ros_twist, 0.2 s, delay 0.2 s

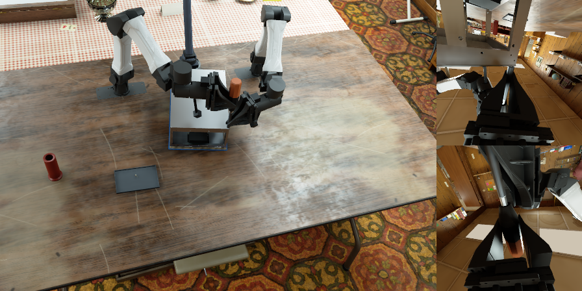R 442 29 1008, 30 95 0, -95 30 -2, 36. L 444 31 903, 17 -98 -10, 98 17 1, 10. Camera 1401 -410 2071, -58 25 -78, 29 95 9

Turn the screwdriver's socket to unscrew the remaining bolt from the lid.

right_twist: {linear: {x: 0.000, y: 0.000, z: 0.000}, angular: {x: 0.00, y: 0.00, z: 0.00}}
right_gripper: {position: 0.026}
left_twist: {linear: {x: -0.002, y: 0.000, z: 0.000}, angular: {x: -0.01, y: 0.02, z: 0.64}}
left_gripper: {position: 0.000}
